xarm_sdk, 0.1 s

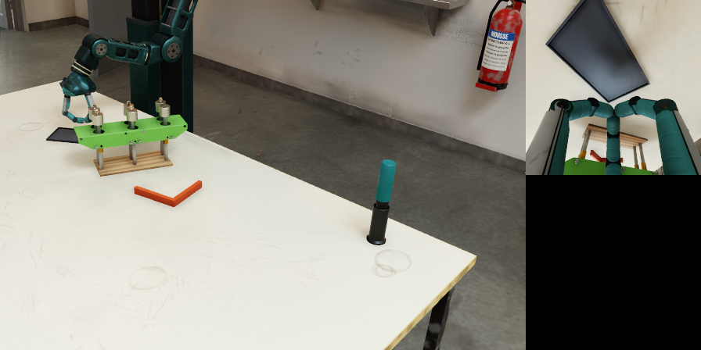R 67 -474 815, 26 -6 -96, 50 86 9, 4, tips 0 -10 135, 10 6 135, -8 5 135. Base. Camera 1596 -1465 1572, -56 69 -46, 76 65 5
arm.set_servo_cartesian([67.0, -473.5, 815.2, 174.9, 14.8, 148.5])
arm.set_gripper_position(21)
arm.move_thumb(0.0, -9.5, 134.8)
arm.move_index(9.7, 5.6, 135.0)
arm.move_middle(-8.4, 4.9, 134.8)
base.move(0.0, 0.0, 0.0)

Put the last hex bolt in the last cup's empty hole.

arm.set_servo_cartesian([85.4, -469.9, 833.3, 168.4, 22.8, 139.4])
arm.set_gripper_position(0)
arm.move_thumb(0.0, -3.3, 130.3)
arm.move_index(-0.2, -0.3, 127.4)
arm.move_middle(0.8, -0.7, 127.2)
